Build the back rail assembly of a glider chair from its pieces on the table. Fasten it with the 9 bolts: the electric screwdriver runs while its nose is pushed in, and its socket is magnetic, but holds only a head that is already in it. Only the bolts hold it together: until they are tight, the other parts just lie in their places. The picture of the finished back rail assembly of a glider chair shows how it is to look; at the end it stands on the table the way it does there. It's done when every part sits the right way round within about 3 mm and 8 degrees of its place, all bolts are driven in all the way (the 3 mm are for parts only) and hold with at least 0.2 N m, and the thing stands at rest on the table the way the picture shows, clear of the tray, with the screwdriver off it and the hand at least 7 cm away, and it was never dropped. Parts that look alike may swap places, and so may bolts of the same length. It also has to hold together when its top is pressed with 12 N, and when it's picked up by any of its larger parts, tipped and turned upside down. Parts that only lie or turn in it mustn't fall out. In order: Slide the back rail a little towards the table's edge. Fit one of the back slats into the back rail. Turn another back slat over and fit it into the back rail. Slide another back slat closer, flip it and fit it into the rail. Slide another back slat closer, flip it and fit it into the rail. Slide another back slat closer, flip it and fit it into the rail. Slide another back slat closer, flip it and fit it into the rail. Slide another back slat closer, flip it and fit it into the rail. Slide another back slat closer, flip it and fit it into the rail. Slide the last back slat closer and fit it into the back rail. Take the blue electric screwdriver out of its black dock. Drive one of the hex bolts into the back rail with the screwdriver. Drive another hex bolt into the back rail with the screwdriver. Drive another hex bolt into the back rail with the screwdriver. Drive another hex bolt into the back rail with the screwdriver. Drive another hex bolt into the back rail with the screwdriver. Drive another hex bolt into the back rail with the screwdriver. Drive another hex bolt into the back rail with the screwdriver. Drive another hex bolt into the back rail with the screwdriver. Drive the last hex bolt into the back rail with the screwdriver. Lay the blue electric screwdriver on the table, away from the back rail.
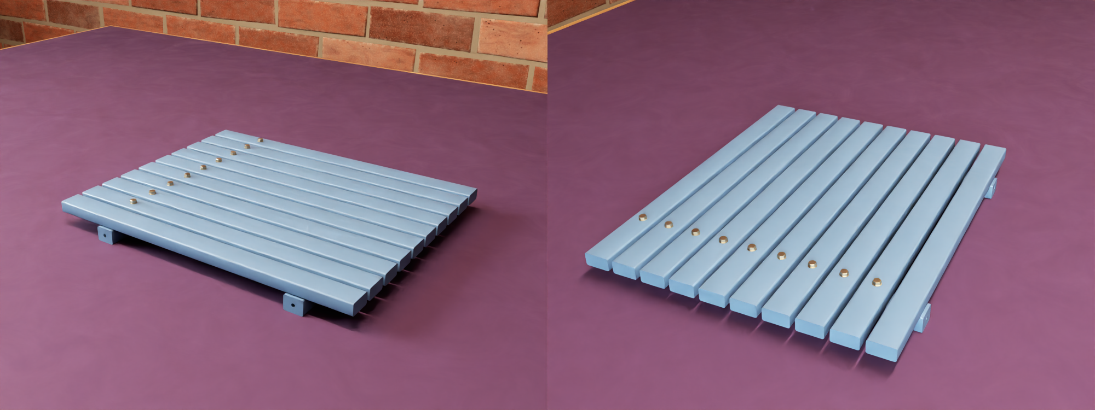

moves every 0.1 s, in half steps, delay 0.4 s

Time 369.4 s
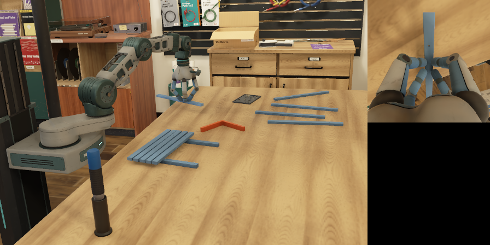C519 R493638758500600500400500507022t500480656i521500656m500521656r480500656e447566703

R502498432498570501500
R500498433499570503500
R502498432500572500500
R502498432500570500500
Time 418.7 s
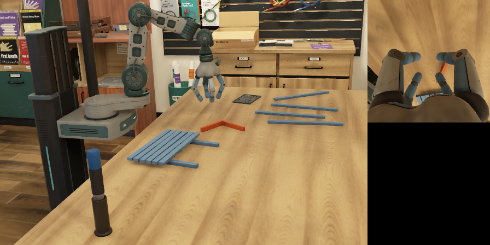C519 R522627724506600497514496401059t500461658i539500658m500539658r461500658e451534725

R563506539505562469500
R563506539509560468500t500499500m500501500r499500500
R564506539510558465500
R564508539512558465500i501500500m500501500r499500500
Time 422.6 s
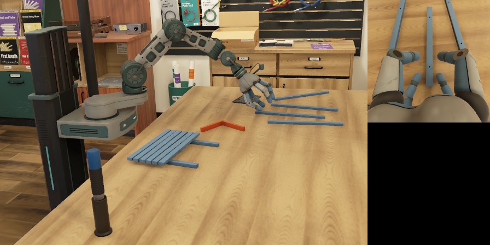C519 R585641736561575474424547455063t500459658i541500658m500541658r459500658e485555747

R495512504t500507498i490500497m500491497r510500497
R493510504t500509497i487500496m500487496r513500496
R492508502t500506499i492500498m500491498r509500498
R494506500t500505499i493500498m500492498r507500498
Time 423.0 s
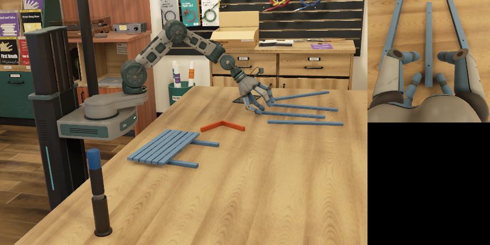C519 R585646736562574474424547455061t500460658i541500658m500540658r460500658e486557747

R494506502t500504499i494500499m500494499r506500499
Rt500505499i494500499m500494499r506500499
Ri495500499r505500499
hold
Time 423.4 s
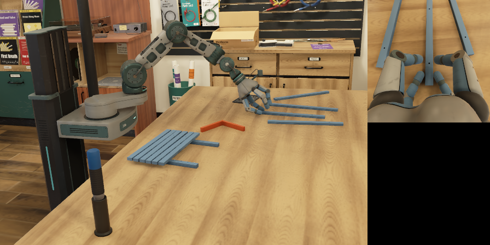C519 R583648736562574474424547455040t500469655i529500655m500529655r472500655e486557748

Rt500501500m500496499
hold
R500502500
Rt500501500i498500500m500494498r506500498
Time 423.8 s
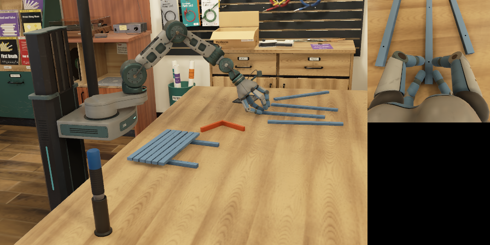C519 R583648736562574474424547455032t500474655i522500653m500525655r475500655e486557748

R494502500t500509496i487500494m500483492r517500492
R484502503t500517491i476500485m500472483r528500483
R475502506i478500486m500472483r528500483
R468502506t500512494i484500490m500470482r530500482
R460504506499498503500t500507498i491500496m500472484r528500484
R450506507499498504500
R438506511
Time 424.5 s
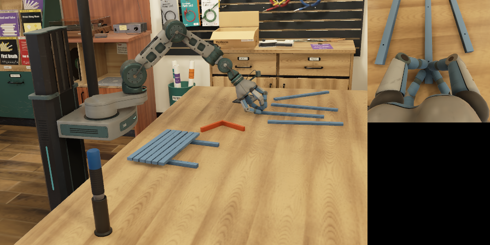C519 R581649737562574474424547455017t500486649i507500646m500522654r478500654e485556748

R431506513501498504500t500507496
R427508514i491500494m500472482
R428508512501498504500
R437508511500498506500
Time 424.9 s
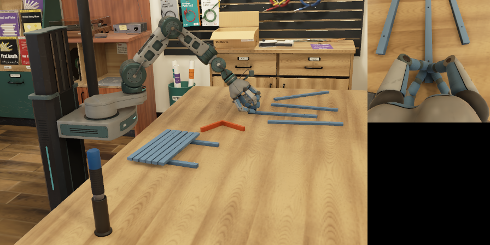C519 R573648738562574475425547454014t500488650i505500646m500521654r479500654e481552749

R448508508r529500482
R454508508
R463508508501498504500
R474508504
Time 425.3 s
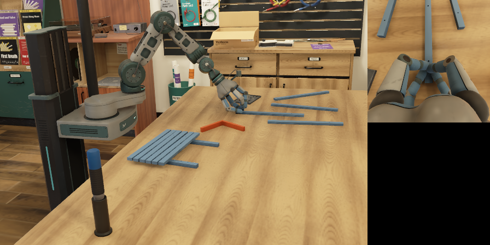C519 R559648741562575477425547453014t500488650i504500646m500521654r479500654e472546751

R478508503
R482508503
R486508502r528500482
R492504500t500503498i497500498m500477487r523500487
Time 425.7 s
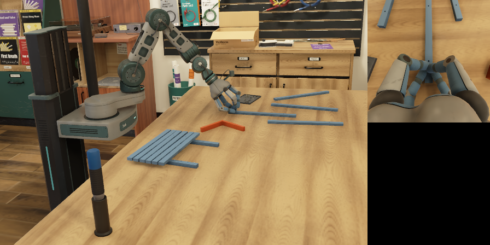C519 R551648743561576478425546452014t500488650i504500646m500521654r479500654e467543752

R496498499t500493504i510500506m500492497r508500497
R499496498t500481507i526500511m500510503r490500503
R503494497t500484506
R506490498t500482504i525500507m500520504r480500504
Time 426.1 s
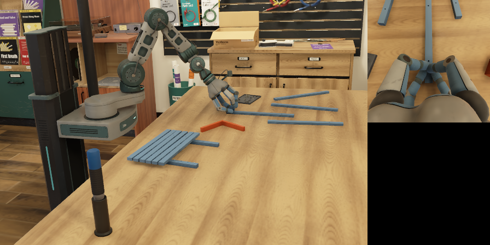C519 R549648743561576478425546452014t500488650i504500646m500521654r479500654e465543752

R504486499t500494501i510500502m500511502r488500502
R502478499t500492501i510500501m500510501r490500501
R501472497m500503500r497500500
R501470497t500496500
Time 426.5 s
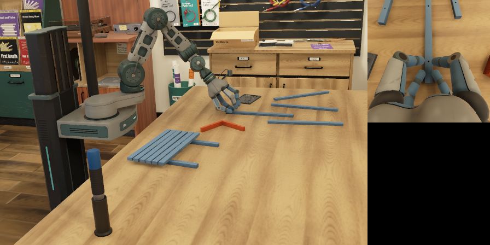C519 R549647743560577478425545452037t500471656i526500656m500527656r473500656e465542751

R504470499499498503500
R504472499492488507500
R506474498485478511500
R508484498478466517500
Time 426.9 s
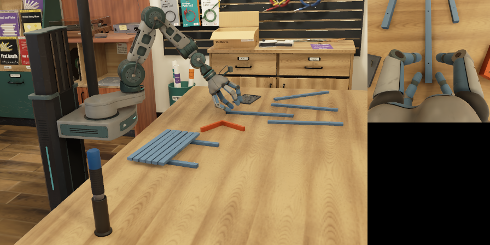C519 R549642743560577478425545452057t500463658i537500658m500538658r461500658e462541750

R511492496474458523500
R513500494472452525500
R513500496472448525500
R513500496472444525500
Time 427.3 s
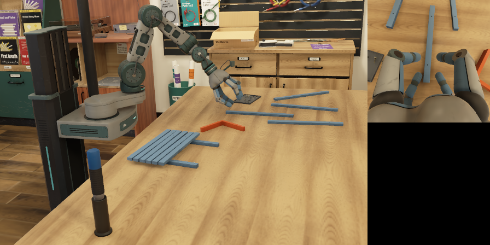C519 R550637742558579478428537441058t500462657i538500658m500538658r461500658e459539748

R513500496472442525500
R513502494474442525500
R513502494476442524500
R513500496478440524500
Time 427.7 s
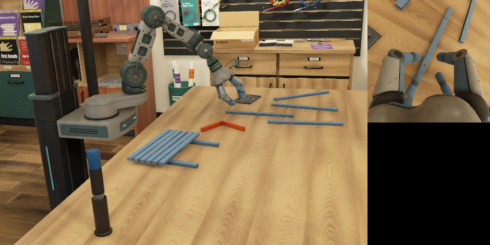C519 R553636742550584481451510414058t500462657i538500658m500538658r461500658e462539745

R513500496478440524500
R513500494480438523500
R513502494482438522500
R513502494484438522500
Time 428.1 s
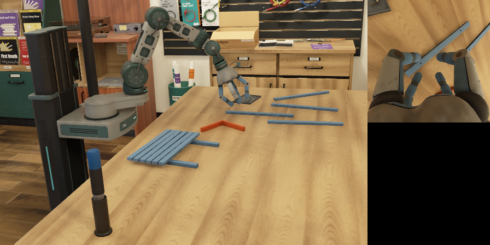C519 R555637741541590484492487401058t500462657i538500658m500538658r461500658e467541741

R513500496486438521500
R513500496488436521500
R513502496490436520500
R513502494489436518500
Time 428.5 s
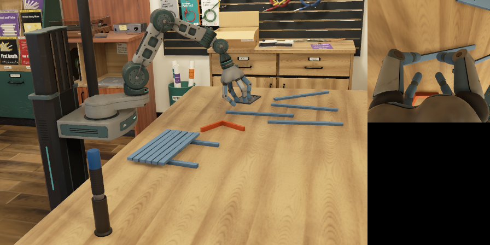C519 R557637740532594488538475411058t500462657i538500658m500538658r461500658e473543738

R513502494491434518500
R513500496493434519500
R513502496495434518500
R513502496497436516500
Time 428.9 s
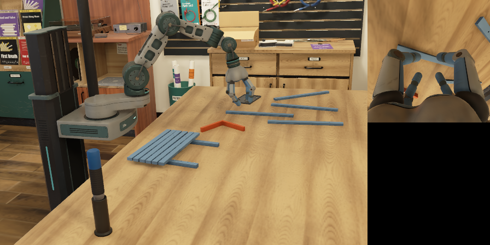C519 R560638739522597492577477441058t500462657i538500658m500538658r461500658e479547735

R511502495498438515500
R511502495500442515500
R510502497502450512500
R509502495500460508500
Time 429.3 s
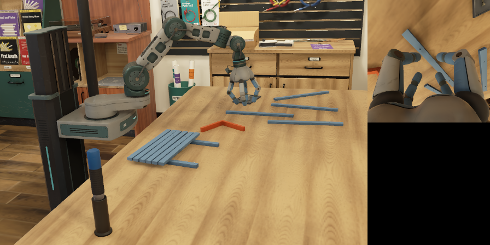C519 R562638738512599495598487485058t500462657i538500658m500538658r461500658e485552732

R505502496502468506500
R504504499502476506500
R503508497501482504500
R502512499501488502500
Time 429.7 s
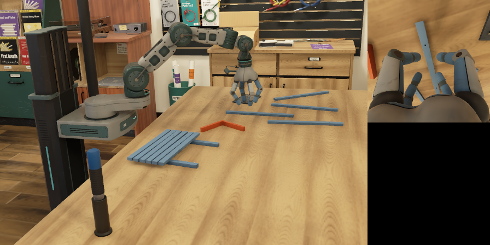C519 R564638737504600499597497525058t500462657i538500658m500538658r461500658e491558729

R502510499
R502508499500498500500
R500508500
R500504500
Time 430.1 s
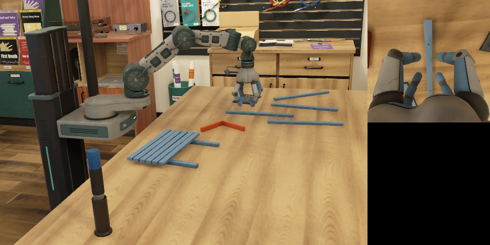C519 R565640737500600500591500541058t500462657i538500658m500538658r461500658e494561727

hold
hold
R500500500
hold
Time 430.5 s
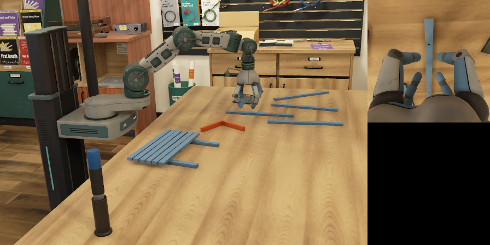C519 R565641737500600500590500543058t500462657i538500658m500538658r461500658e495562727

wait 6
R502496499
R506490498
R508492498
R506500498
R504508499
R502508499
hold
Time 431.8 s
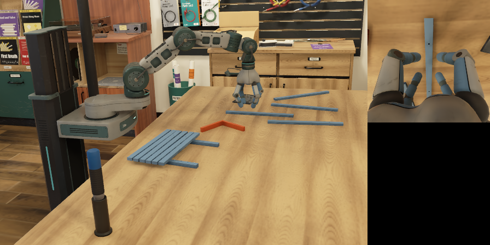C519 R566640737500600500591500542058t500462657i538500658m500538658r461500658e495563727

hold
hold
hold
hold
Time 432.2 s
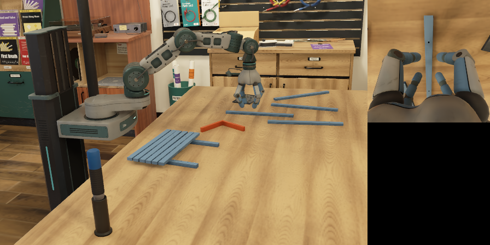C519 R567641737500600500591500543058t500462657i538500658m500538658r461500658e496564727

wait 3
R500502500
R500510500
R500520500
R502528499
R502530499
R500526500
R500522500
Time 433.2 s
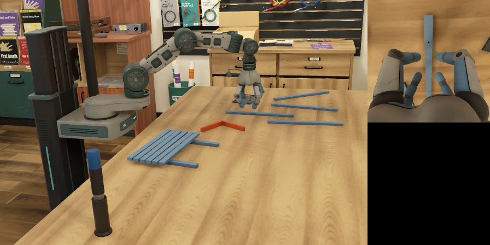C519 R567642737500600500591500542058t500462657i538500658m500538658r461500658e496564727

R500516500
R500512500
R499508498
R499506498501498502500
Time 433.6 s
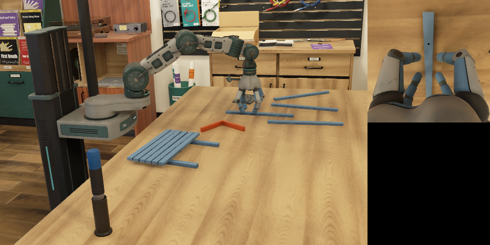C519 R567648736500600500591500542058t500462657i538500658m500538658r461500658e497566727

hold
R500504500500500500500
hold
hold
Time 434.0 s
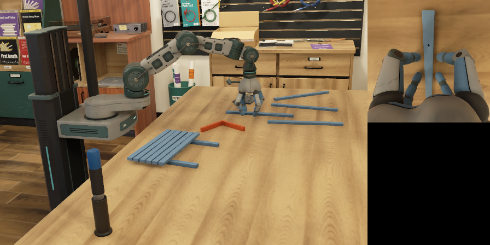C519 R567651736500600500591500543058t500462657i539500658m500538658r461500658e498567727

hold
hold
R500498500
R500496500m500501500
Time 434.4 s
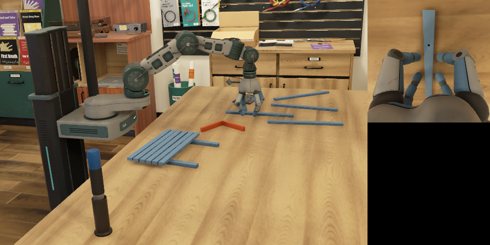C519 R567651736500600500590500543058t500462657i538500657m500538658r462500658e498567727

R500494500
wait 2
Rt500505500i495500500m500495500r506500500
hold
Rt500505500i495500500m500495500
Rt500505500i495500500m500495500r506500500
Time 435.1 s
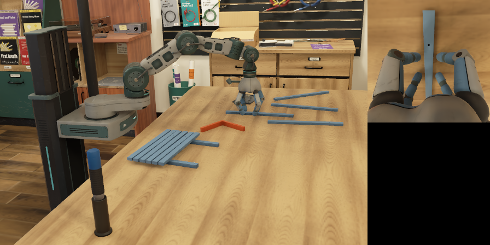C519 R567650736500600500590500543058t500462657i538500658m500539658r462500658e498567727

Rt500505500i495500500m500495500r506500500
Rt500505500i495500500m500495500r506500500
Rt500505500i495500500m500495500r506500500
Rt500505500i495500500m500495500r506500500
Rt500505500i495500500m500495500r506500500
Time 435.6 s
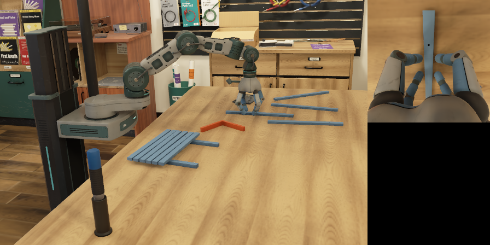C519 R567650736500600500590500543047t500467657i533500657m500534658r468500658e498567727

Rt500505500i495500500m500495500r501500500
Rt500499500i499500500m500497500r500500499
Rt500504498i493500497m500493497r509500496
Rt500505497i492500496m500492496r512500495
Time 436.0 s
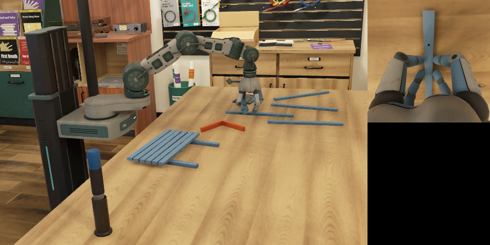C519 R567650736500600500590500543035t500474657i527500658m500528658r474500658e498567727

Ri492500496r511500496
hold
Rm500495498
R498504501t500502499i494500498m500494498r507500497
Rt500503499i493500497m500493497r508500496
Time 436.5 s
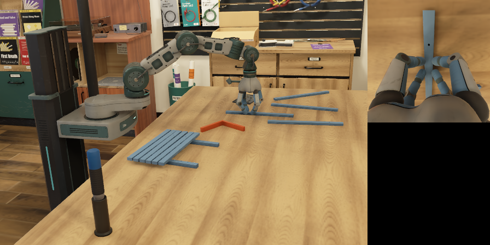C519 R567650736500600500590500543027t500478656i523500657m500523657r478500657e498567727

Rt500504499i492500497m500492497r510500496
Ri491500496m500491496r511500495
Rt500505498i490500496m500490496r512500495
Rt500506497i488500495m500488495r513500494
Rt500507497i487500494m500487494r514500493
Ri486500493m500486493r516500492
Rt500508496i485500493
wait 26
R498502501
R500498500
R500490500
R500478500
R500468500
R498460501
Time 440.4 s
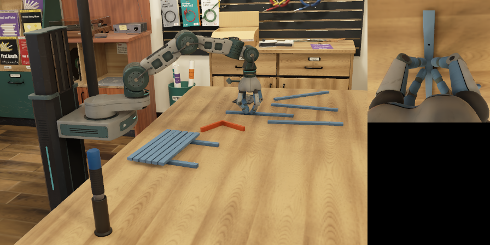C519 R567649736500600500590500543022t500480656i521500656m500521656r480500656e498566727

R495458506
R490462520
R480472538500502500500
R467486556
